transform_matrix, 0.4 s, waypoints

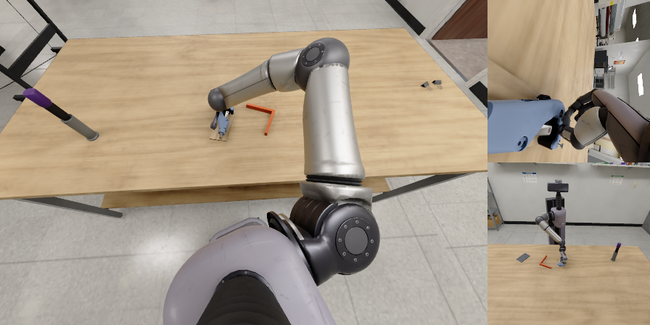R 616 -157 41, 21 -50 -84, 92 38 0, 0, tips 15 33 90, 16 45 91, 6 36 58, -8 34 52. Base. Head -24 64. Camera 108 -27 561, 40 -18 -90, -41 -91 0
matrix: -0.324 0.923 0.205 0.616 0.779 0.384 -0.496 -0.157 -0.536 -0.001 -0.844 0.041; gripper: 0.000; thumb: 0.015 0.033 0.090; index: 0.016 0.045 0.091; middle: 0.006 0.036 0.058; ring: -0.008 0.034 0.052
base: 0.000 0.000 0.000
head: -0.418 1.117

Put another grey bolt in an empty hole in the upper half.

matrix: -0.296 0.924 0.243 0.616 0.715 0.383 -0.585 -0.156 -0.633 0.001 -0.774 0.042; thumb: 0.015 0.035 0.089; index: 0.016 0.043 0.090; ring: -0.008 0.035 0.051
base: 0.000 0.000 0.001
head: -0.416 1.117
